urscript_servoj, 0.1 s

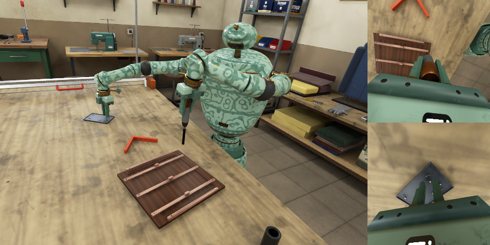R joints 62 78 -50 70 115 -102 34, 465 -626 30, 0 1 -100, 23 97 1, 18. L joints 110 -4 -70 57 139 -127 -7, 560 -71 240, -9 -19 -98, -90 44 0, 30. Torso joints 199. Base. Camera 1309 275 598, -81 -38 -45, -46 89 8
servoj([1.0738, 1.3630, -0.8724, 1.2131, 2.0098, -1.7756, 0.5883]) # right
rq_move(213) # right
servoj([1.9232, -0.0648, -1.2300, 0.9991, 2.4301, -2.2209, -0.1256]) # left
rq_move(185) # left
set_torso([0.199])
set_base([0.000, 0.000, 0.0000])

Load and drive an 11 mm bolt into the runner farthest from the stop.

servoj([1.0648, 1.3619, -0.8761, 1.2103, 2.0048, -1.7586, 0.6137]) # right
rq_move(190) # right
servoj([1.9251, -0.0643, -1.2303, 1.0002, 2.4326, -2.2221, -0.1235]) # left
rq_move(254) # left
set_base([0.000, 0.000, -0.0001])
